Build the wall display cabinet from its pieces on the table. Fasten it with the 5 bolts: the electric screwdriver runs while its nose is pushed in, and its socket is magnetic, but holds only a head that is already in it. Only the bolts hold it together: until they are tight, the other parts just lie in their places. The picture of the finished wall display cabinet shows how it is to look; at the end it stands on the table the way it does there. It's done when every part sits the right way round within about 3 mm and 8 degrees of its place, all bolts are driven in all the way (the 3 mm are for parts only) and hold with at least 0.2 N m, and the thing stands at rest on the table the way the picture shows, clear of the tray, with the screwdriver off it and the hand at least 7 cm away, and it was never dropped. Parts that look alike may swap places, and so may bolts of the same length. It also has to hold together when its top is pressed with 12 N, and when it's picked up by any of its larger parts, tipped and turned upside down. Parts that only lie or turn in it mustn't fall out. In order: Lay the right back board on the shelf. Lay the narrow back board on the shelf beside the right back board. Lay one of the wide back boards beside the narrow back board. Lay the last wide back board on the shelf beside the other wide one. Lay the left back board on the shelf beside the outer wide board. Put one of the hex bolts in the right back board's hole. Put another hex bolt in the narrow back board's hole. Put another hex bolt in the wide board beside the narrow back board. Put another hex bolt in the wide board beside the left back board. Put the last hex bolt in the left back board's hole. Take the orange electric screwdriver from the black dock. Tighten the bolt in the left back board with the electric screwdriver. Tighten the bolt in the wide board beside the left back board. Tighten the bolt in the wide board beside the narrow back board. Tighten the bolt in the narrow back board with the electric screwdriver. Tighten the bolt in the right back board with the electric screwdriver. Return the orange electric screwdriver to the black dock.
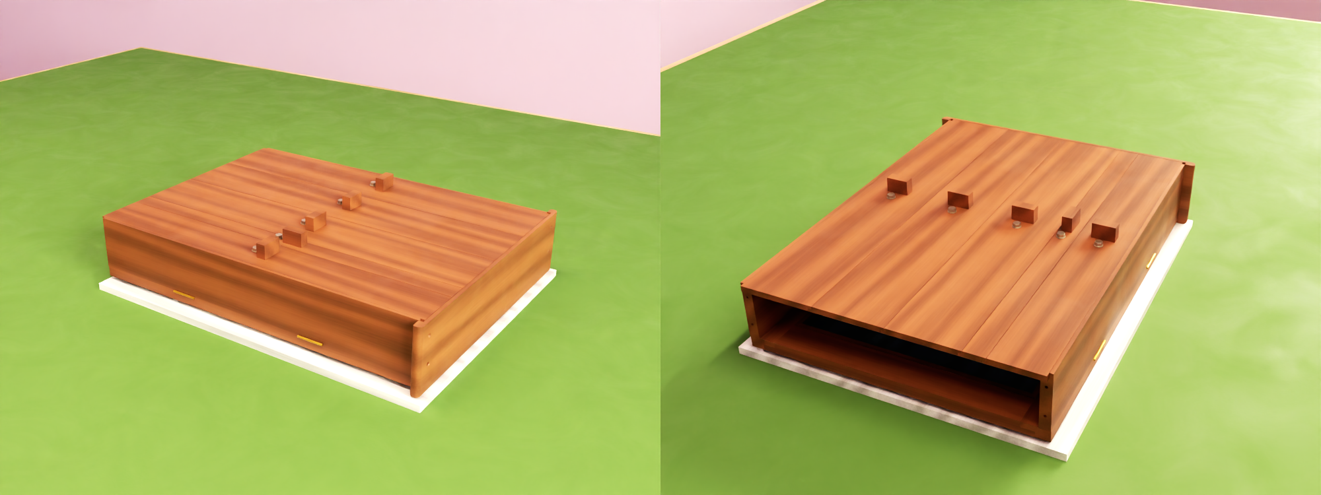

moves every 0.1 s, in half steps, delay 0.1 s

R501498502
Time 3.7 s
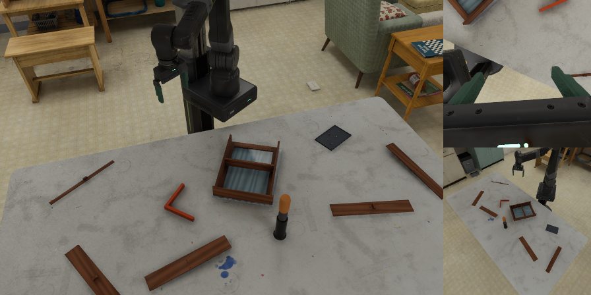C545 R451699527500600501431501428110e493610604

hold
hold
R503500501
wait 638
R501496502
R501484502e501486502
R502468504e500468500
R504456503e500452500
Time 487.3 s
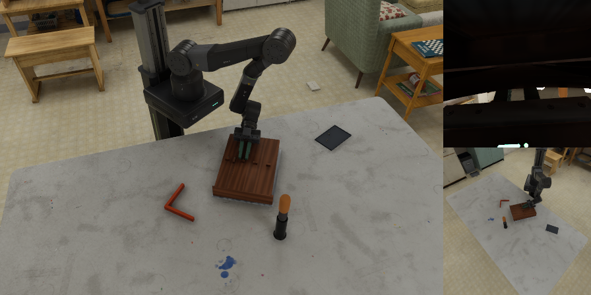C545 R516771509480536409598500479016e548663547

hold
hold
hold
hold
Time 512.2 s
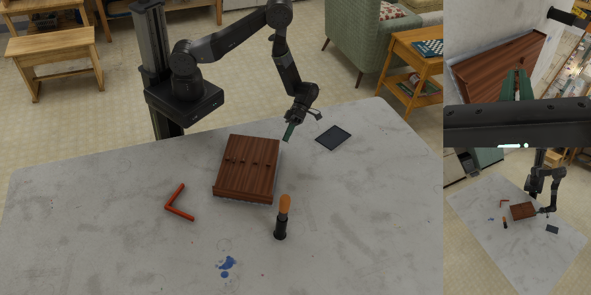C545 R558761523455552427519426435006e550647579

R437490468510454556500
R436492466511454558500
R435494464513454559500
R436498466512454557500
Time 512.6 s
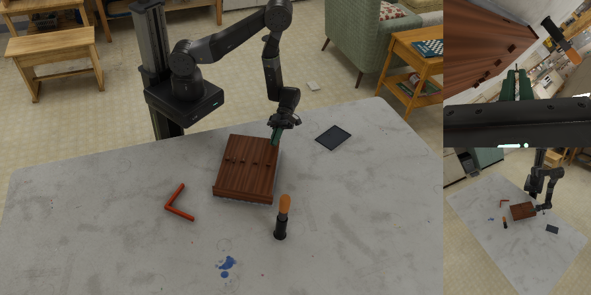C545 R545759515463541416569451446006e549647573

R440502469511456553500
R450512475510464544500
R460522481509472534500
R475530488504482520500
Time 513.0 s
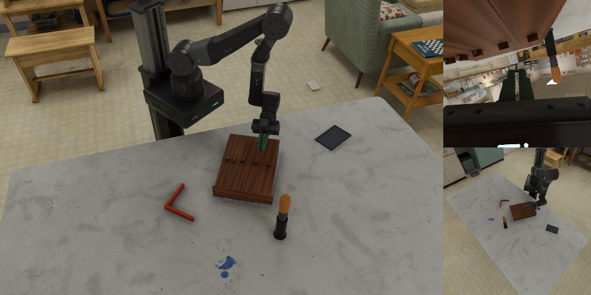C545 R534759509475536410593485468006e547648560

R486534494503492510500
R495526498502498504500
R496514500
R498504501
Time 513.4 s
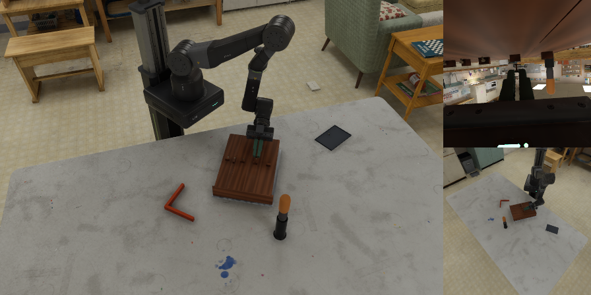C545 R529766507480537409598500479006e548655554

hold
R498500501
hold
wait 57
R497500499498500501500
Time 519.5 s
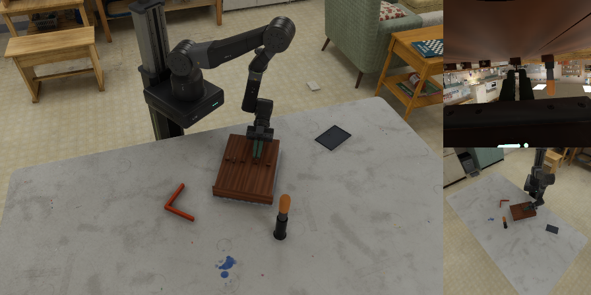C545 R529767507480537409598500478006e548656554

R498506496496500502500
R497512495496498500500
R496510497496500500500
R497508499
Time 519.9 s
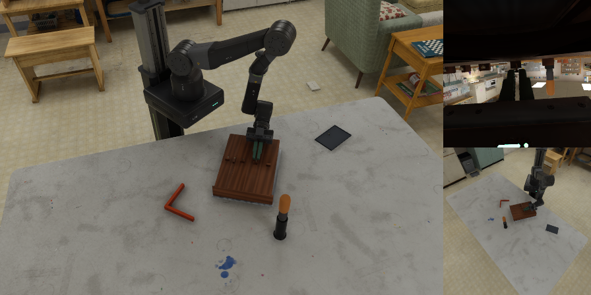C545 R529769506480534408598500479006e549659553

R500506500
R498504501
hold
hold
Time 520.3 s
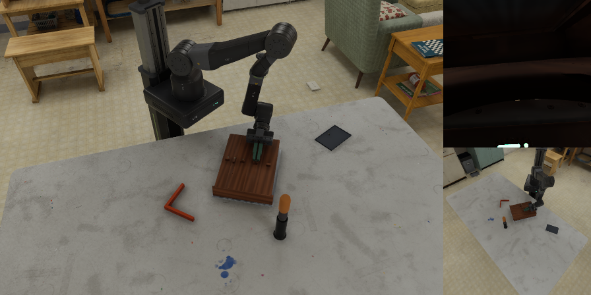C545 R529770506480534408598500478006e550661553

hold
hold
hold
hold
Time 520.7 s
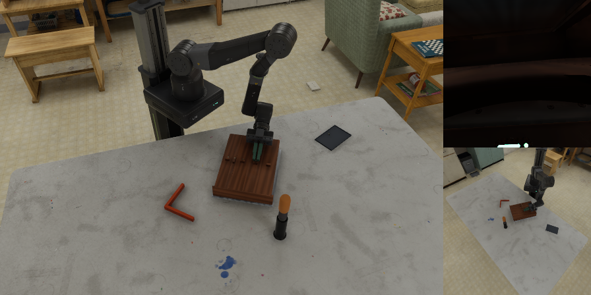C545 R529770506480534408598500478006e550661553

R497500499
R497502499
R498504501
R498504501500500500514
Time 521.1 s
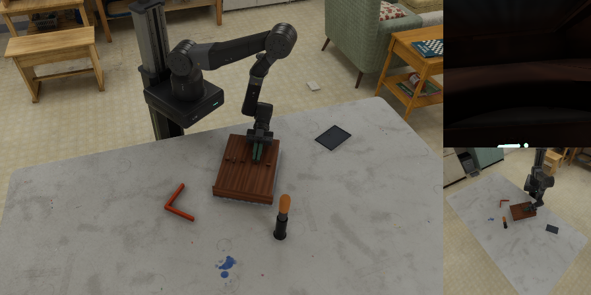C545 R529771506480534408598500478006e550662553

R498502501500500500507
hold
hold
hold
